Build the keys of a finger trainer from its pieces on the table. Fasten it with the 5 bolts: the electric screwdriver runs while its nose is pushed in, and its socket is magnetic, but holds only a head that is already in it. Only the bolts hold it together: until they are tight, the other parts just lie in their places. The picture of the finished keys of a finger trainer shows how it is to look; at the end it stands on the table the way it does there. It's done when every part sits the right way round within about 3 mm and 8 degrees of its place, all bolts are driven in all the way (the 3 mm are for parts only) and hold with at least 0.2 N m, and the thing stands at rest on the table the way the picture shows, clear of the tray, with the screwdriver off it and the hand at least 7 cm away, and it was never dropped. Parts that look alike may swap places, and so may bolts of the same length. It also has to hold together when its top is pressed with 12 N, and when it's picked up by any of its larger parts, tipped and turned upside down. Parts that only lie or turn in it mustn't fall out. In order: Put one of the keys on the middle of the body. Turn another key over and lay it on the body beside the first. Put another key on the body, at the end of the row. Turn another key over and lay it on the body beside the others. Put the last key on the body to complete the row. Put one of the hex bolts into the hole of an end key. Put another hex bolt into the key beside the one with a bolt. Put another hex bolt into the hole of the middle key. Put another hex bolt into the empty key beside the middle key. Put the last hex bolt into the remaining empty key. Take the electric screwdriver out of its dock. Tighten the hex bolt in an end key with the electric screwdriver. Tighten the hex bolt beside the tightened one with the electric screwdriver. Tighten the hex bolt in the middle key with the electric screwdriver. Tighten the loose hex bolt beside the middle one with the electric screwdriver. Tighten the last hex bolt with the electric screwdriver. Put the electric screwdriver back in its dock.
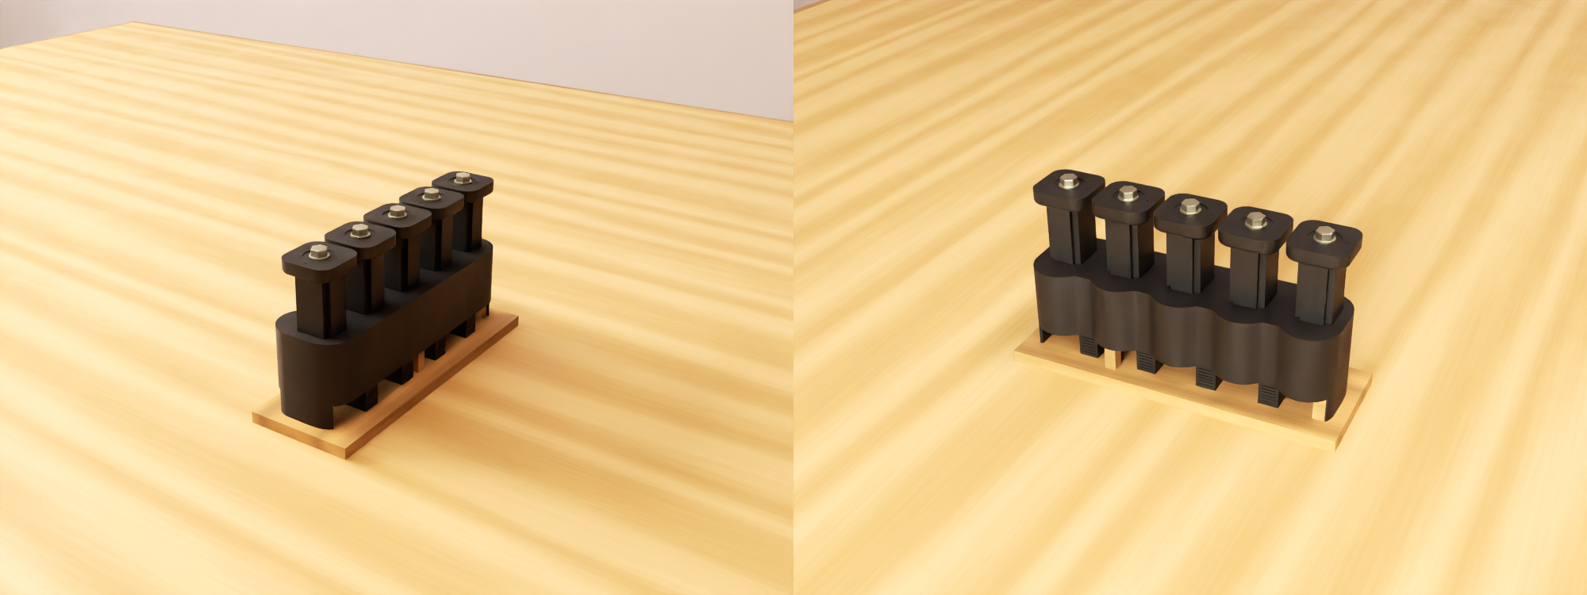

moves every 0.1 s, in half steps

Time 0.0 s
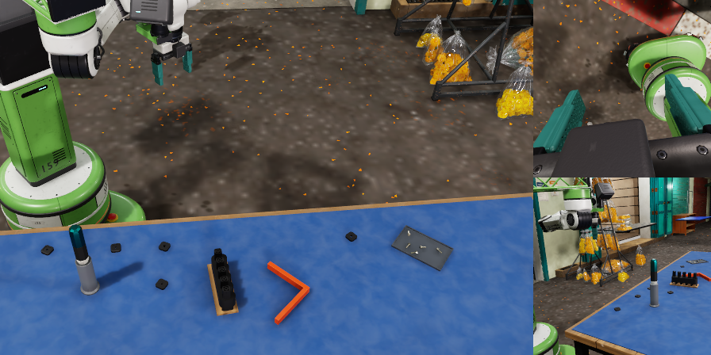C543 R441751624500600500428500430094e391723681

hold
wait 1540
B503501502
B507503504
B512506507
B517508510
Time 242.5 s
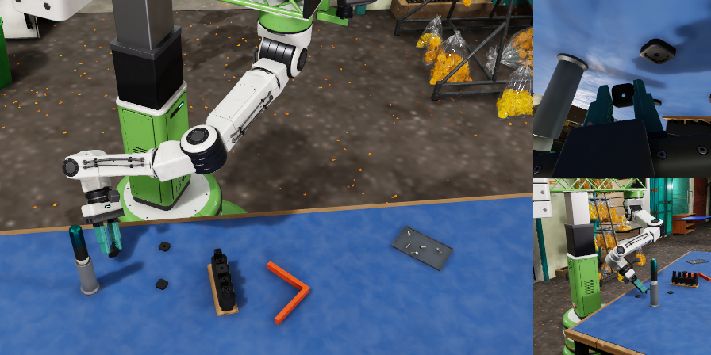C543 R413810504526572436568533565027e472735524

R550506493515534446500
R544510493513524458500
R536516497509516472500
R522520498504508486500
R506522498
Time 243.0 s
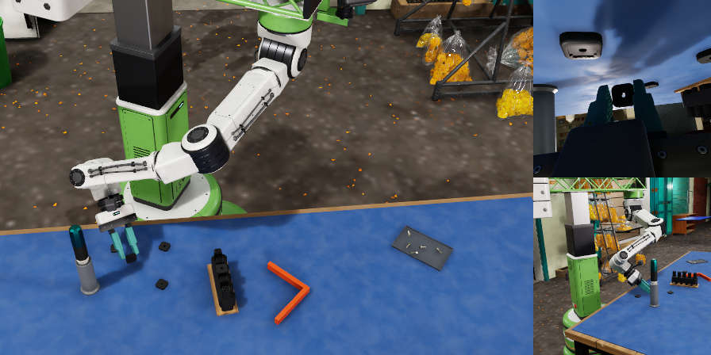C543 R423813502537568436586501551027e473735523

R500520498
R498512500
R498506500
R500504502
hold
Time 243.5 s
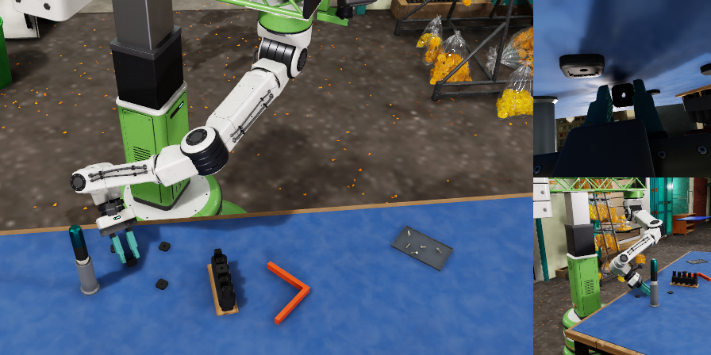C543 R423817502537567436586501551027e472737524

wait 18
R500500500500500500518
hold
hold
hold
hold
hold
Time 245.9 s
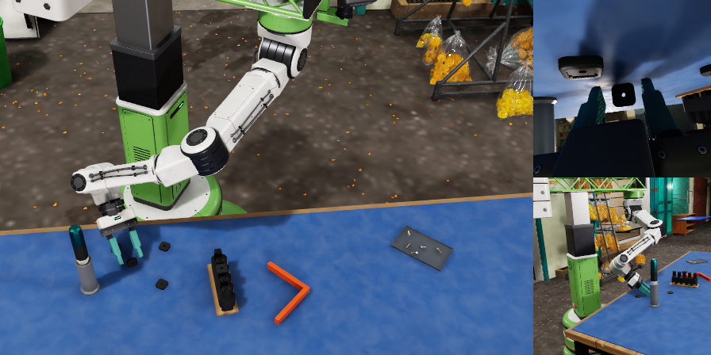C543 R423817502537567436586501551043e473737524

hold
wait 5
R500500500504500502500
R502500498514500508500
R504500496526502513500
R504500494536500521500
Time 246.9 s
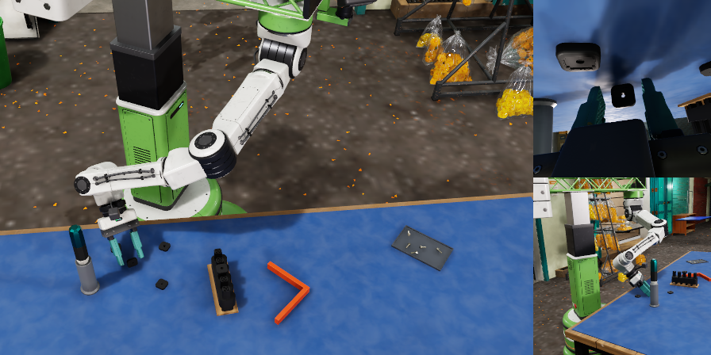C543 R424817502531578445586500550045e478736521

R504500494545500525500e577496464
R502500496549500529500
R502500498551500529500
R502500498551500529500
R504498496551502529500
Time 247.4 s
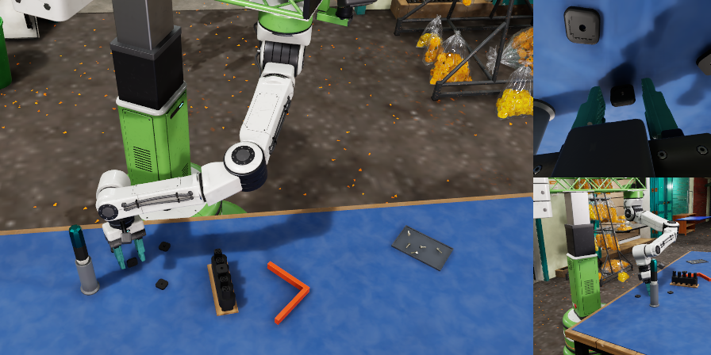C543 R424817501509599486586500550045e498739515

R502500496549502529500
R502500494549500529500
R502502496549500529500
R504500498551500529500
R502500500549500529500
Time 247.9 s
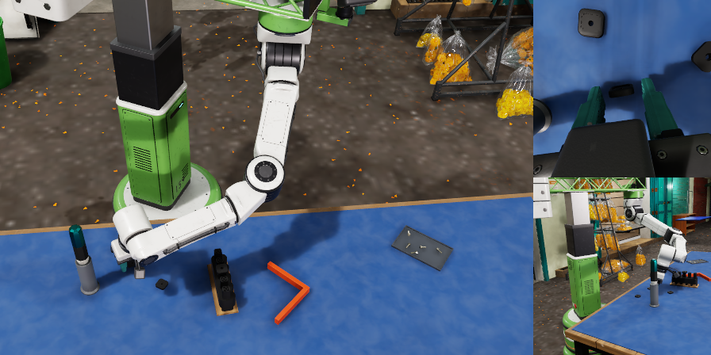C543 R425816500483594531587500550045e509751517

R502500498547498529500
R502500496543500525500
R502498496534500519500
R502498498524500515500
R502500498516500510500
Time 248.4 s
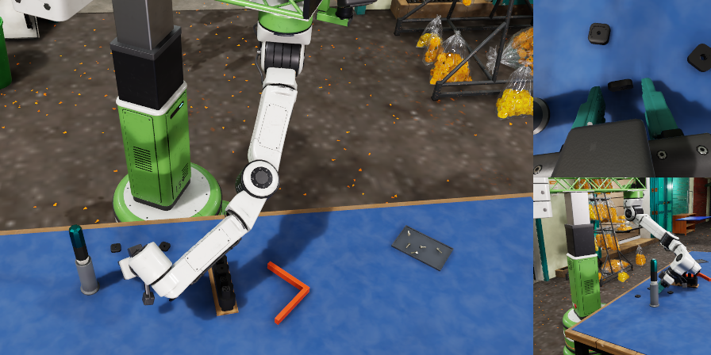C543 R425816499467576556587500550045e505758521

R500502500508500504500
hold
hold
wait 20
R500498500500500500473
hold
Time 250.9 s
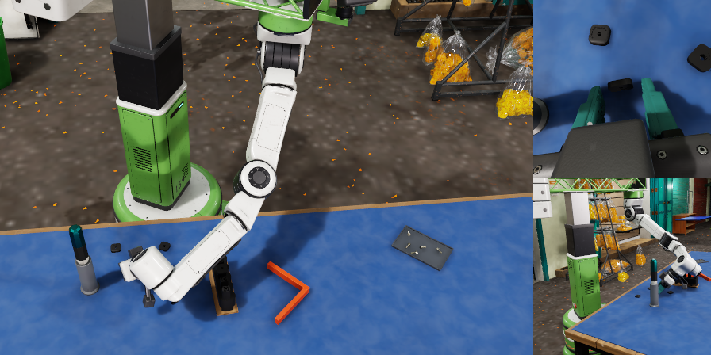C543 R425816499466573559587500550045e503758521

hold
R500500500
hold
hold
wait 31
R500490500
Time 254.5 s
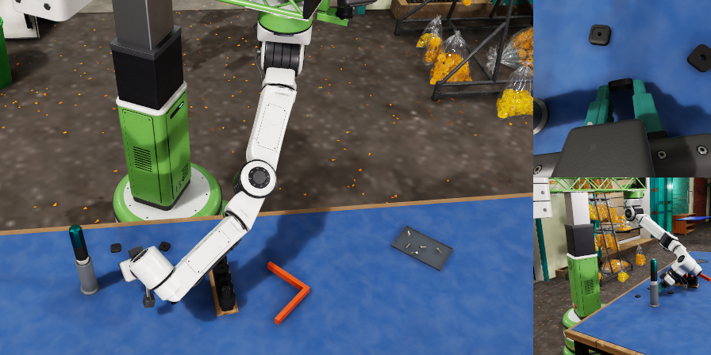C543 R425816499466573559587500550027e503758521

R500470502498500500500e516488490
R506452500490502496500
R516442498476504493500
R530442495462504489500
R542450493452506485500
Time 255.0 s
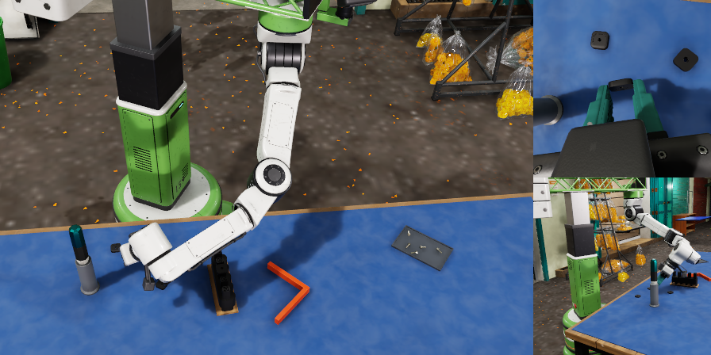C543 R428806499470581550587503548027e515753517

R550460489450508483500e571446476
R556466489450508481500
R564472489450508481500
R566476491450510481500
R568480493450510479500
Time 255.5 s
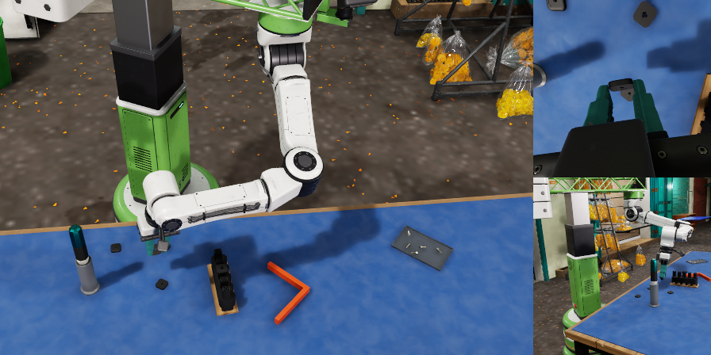C543 R444797496487599503592510538027e532739513

R566482493449508477500
R568482493449508475500
R568482491451508475500e520438496
R572482488451506475500
R572484488451506475500
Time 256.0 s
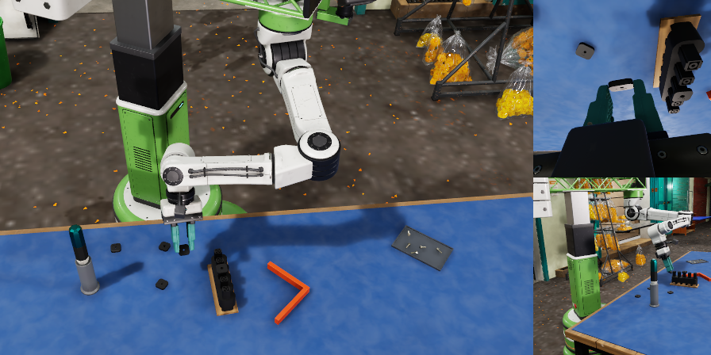C543 R460792493505593463596506528027e540724511

R572488490453506473500
R566488493455506475500
R558494497464504479500
R552500499474502483500
R540508501484500488500
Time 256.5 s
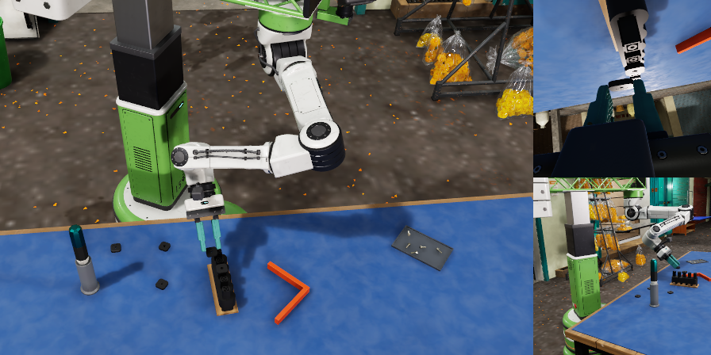C543 R479790491520568429597495522027e541717511

R524514501492500494500
R510518502496500498500
R504514502
R500510500
hold
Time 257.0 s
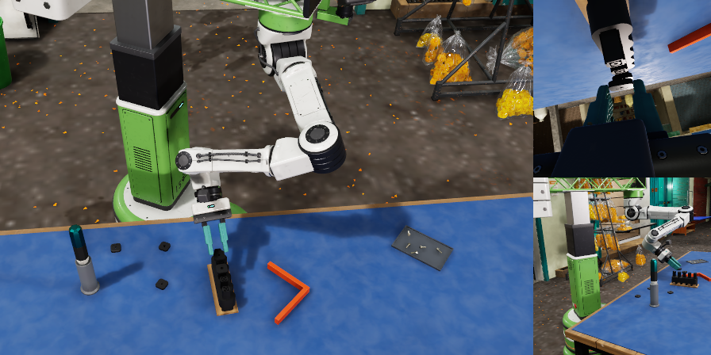C543 R482794492521564426597494523027e541720511

R500502500
hold
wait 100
R500502500
R500506500500500498500
R500508500e492498498
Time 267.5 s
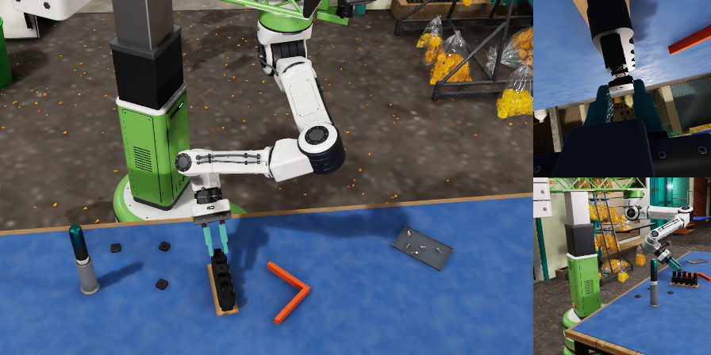C543 R482795491522564426597493522027e541720511

R500508500
R500508500502502500500
R500508500
R500504498500500500500
R502502498
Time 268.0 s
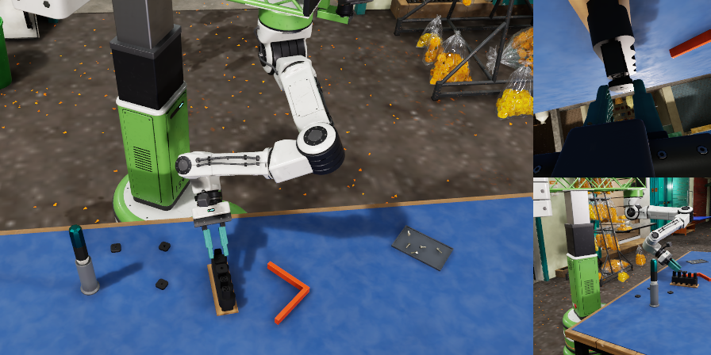C543 R483797491521564427597493522027e540720511

hold
R504502498
R504502496502500502500
R504502496504500506500
R504502498506500510500
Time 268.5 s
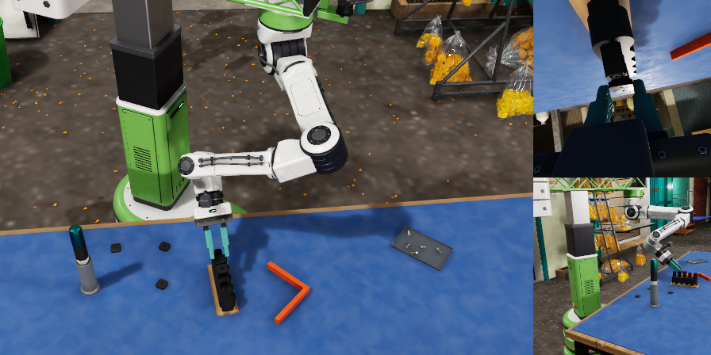C543 R483797491520566427597494522027e542720512

R502502500506500510500
R500502500504500508500
hold
hold
hold
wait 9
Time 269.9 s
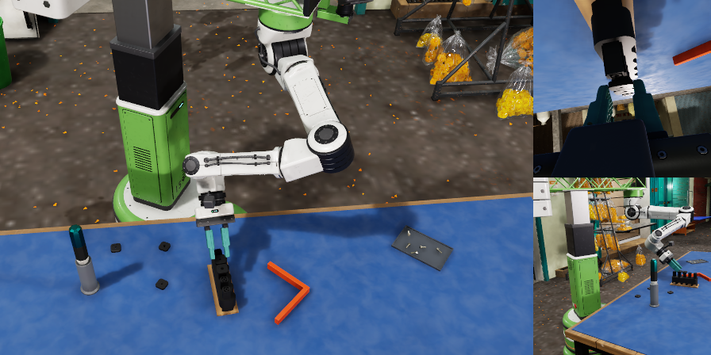C543 R483797491516569429598499522027e546720513

hold
hold
hold
hold
hold
hold
hold
hold
hold
hold
hold
R500502502502500500500
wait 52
R500500500
R500498500498500498500
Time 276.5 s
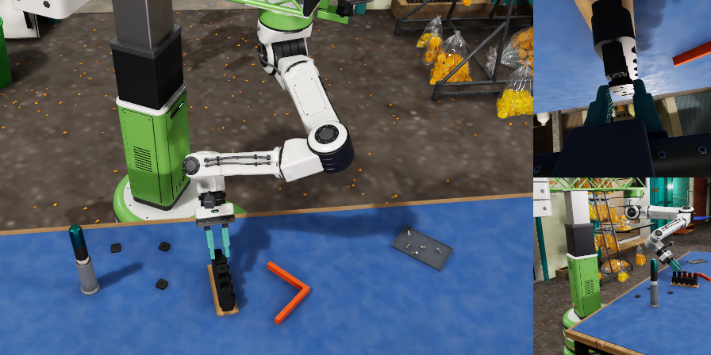C543 R483797491516569430598499522027e546720513

R498496500490500492500
R496494502484500486500
R496498502486500488500
R498502502
R502504500
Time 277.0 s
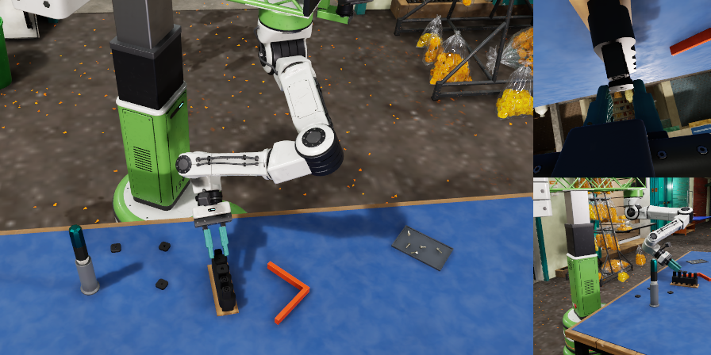C543 R483797491521561424597494522027e539721511

hold
R504504498
R504504498502500502500
R504504498504500506500
R504504498506500508500
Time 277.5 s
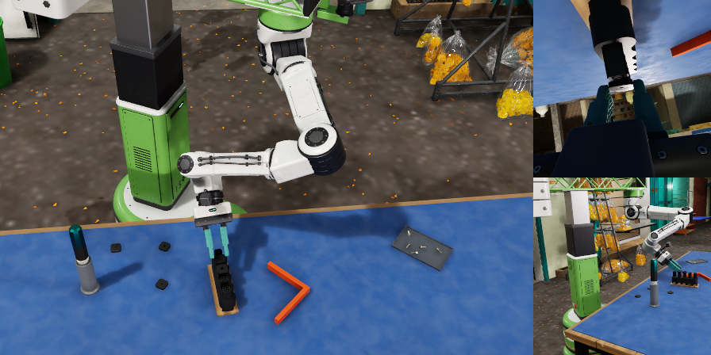C543 R483797491519563425598496522027e541721511

R504504498508500510500
R502506498506500510500
R502506498504500506500
hold
hold
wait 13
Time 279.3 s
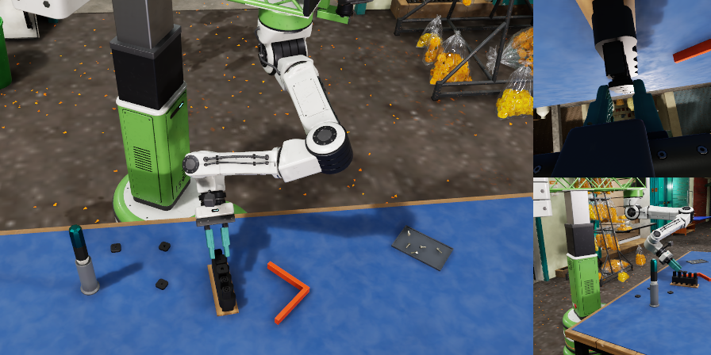C543 R483797491516566427598500522027e545721513

hold
hold
hold
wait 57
R500500498
R500498498
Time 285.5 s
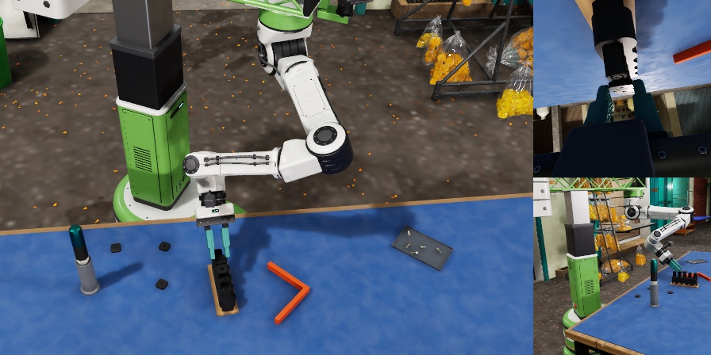C543 R483797491516567427598500522027e545721513

R498496500496500494500
R496496502486500484500
R494498502486502482500
R496502502492500490500
R500504500
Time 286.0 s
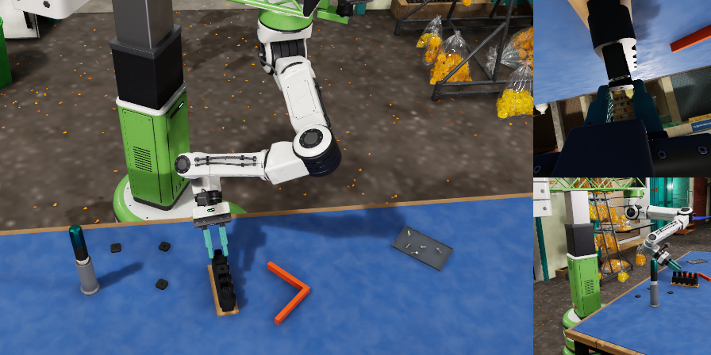C543 R482797491521559422597493521027e538722511

R504504498
R506504498
R508504498502500502500
R508506498504500506500
R506506496506500510500
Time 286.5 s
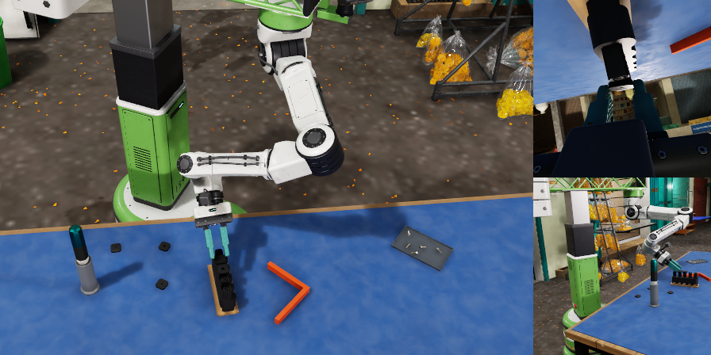C543 R483797491520560423598496521027e540722511

R504506498508500512500
R504508498510500514500
R502508500508500510500
hold
R502508500502500502500
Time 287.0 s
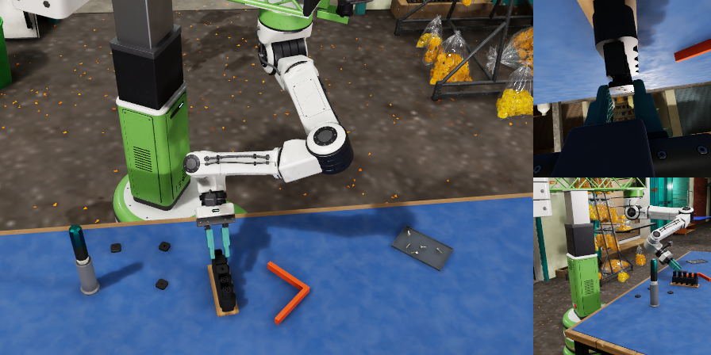C543 R483797491515565425598502521027e546721513

hold
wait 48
R502506500
R500502502500500496500
R498500504492500486500
R496496502486500480500e446500487
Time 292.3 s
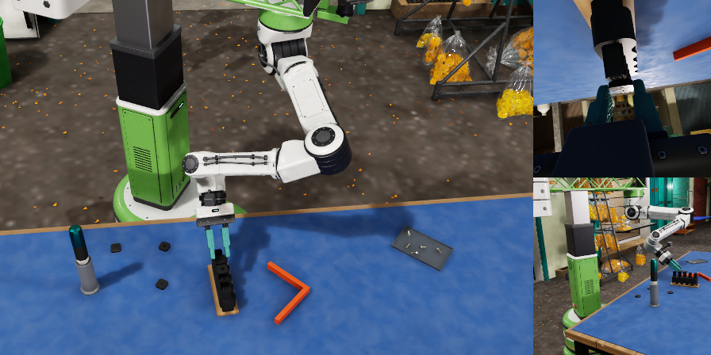C543 R483797491517562424598498521027e543722512

R498498502
R500502500496500496500
R504506500
R504502498
R504502498502500502500
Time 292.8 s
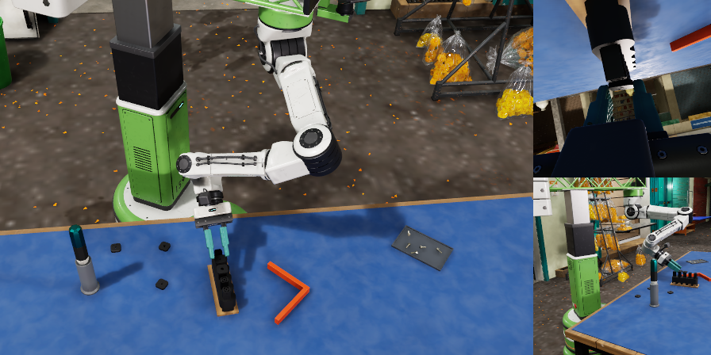C543 R483797491521557421598494521027e539722511

R506502496504500504500
R506502496506498508500
R504502496506498510500
R502502498508500512500
R500502500508500512500
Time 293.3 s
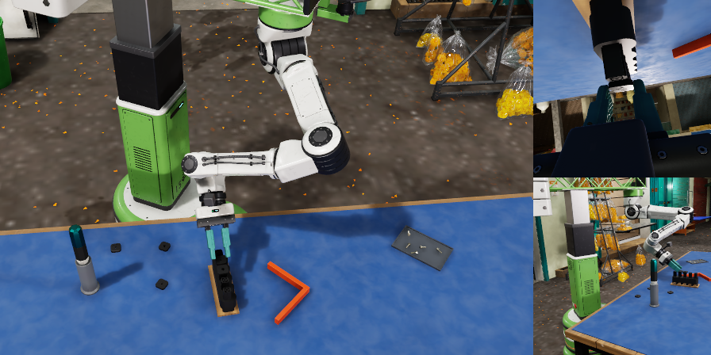C543 R484797491516563424598500521027e544721512

R500502500
R500502500
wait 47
R500502500500500500517
hold
hold
hold
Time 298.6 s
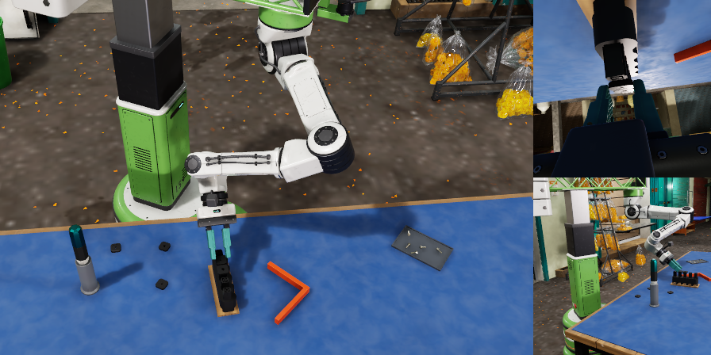C543 R484797491515564425598503521028e546721513

hold
hold
hold
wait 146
R500494500
R498476502
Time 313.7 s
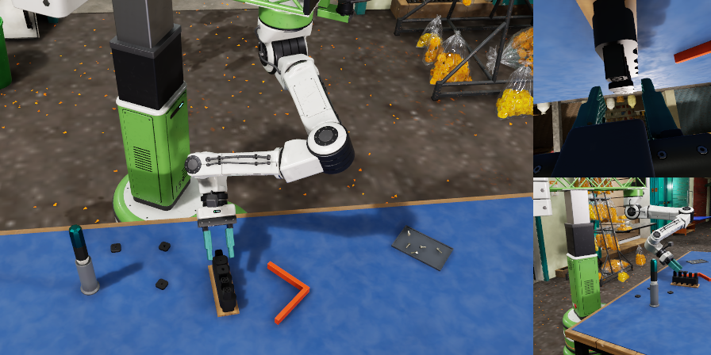C543 R484797491514565425598503521044e546721513

R488464508506502498500
R460468523518508496500
R433482539532516491500
R417498550544522489500e448490487
R413510552550526489500
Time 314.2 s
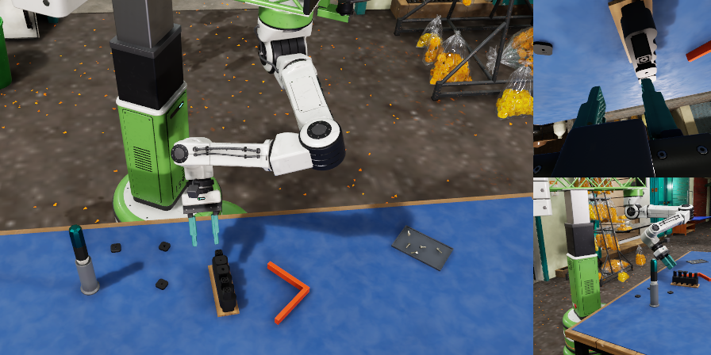C543 R472791498512578439599494511044e539717511

R409520556552530491500
R409532558552532495500
R417540558552532499500
R429550554550532501500
R443554541544530503500
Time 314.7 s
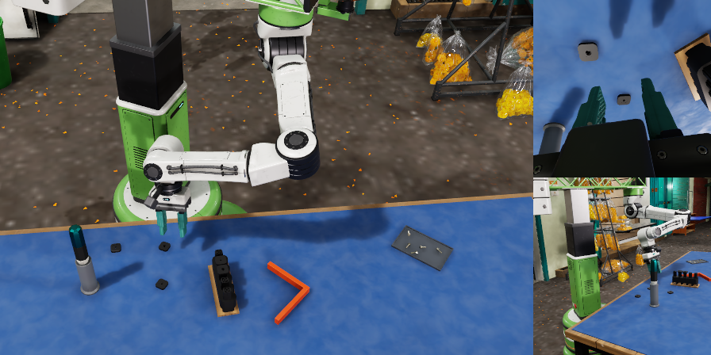C543 R450800513504598478597491479044e526725510

R457556531536524503500
R474556519526518503500
R488552510518512504500e496538504
R498540502508506502500
R500526500
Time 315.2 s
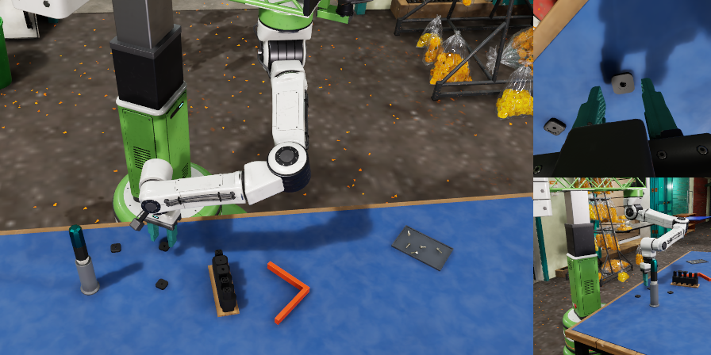C543 R443814517501600500593499463044e523736512

R500510500
R502506500502500500500
hold
hold
hold
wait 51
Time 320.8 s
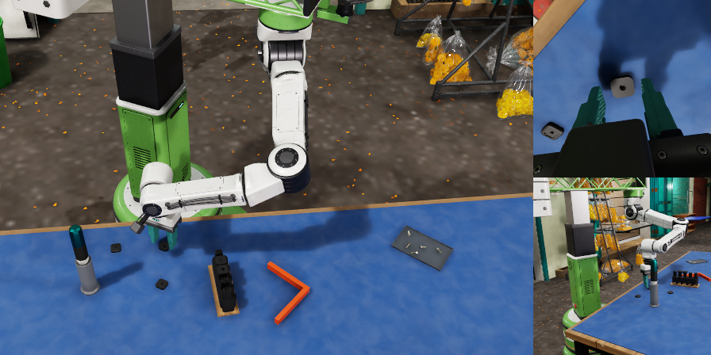C543 R443815517501600500593500463044e523737512

R500506500
R500518500498500500500
R500520500
R498514498
R498506498
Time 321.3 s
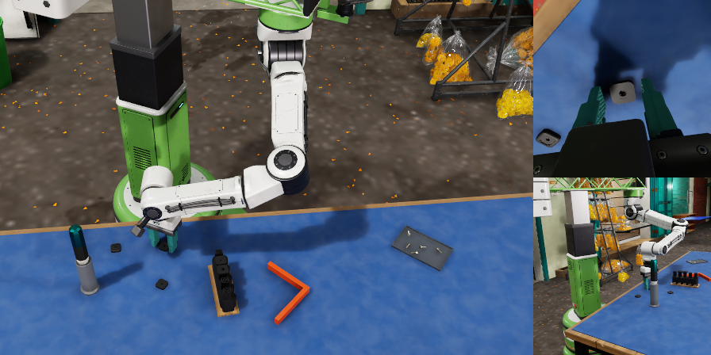C543 R443819517501600500593499463044e523739512

hold
R500500500500500500474
hold
hold
hold
hold
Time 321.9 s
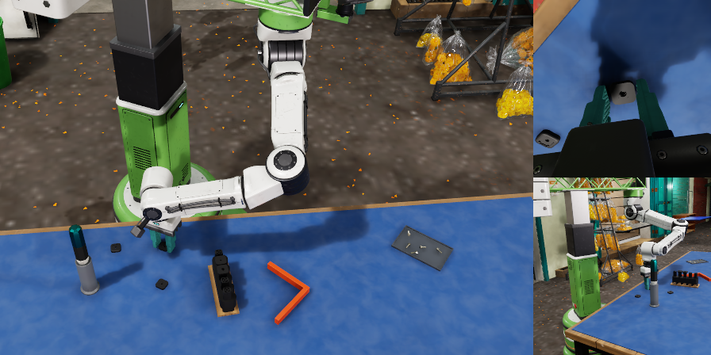C543 R443819517501600500593499463033e523739512

hold
hold
hold
hold
hold
R500500500
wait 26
R500490500500498500500
R498470500500494500500
R498454500500480500500
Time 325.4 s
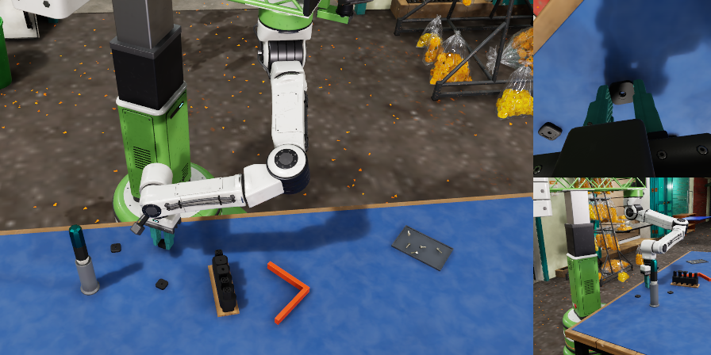C543 R443816517500600500594499465027e523738512

R502448500500456500500
R508448498498434500500e512480496
R514454496498424498500
R516460494498420498500
R516464494498420500500e518492500
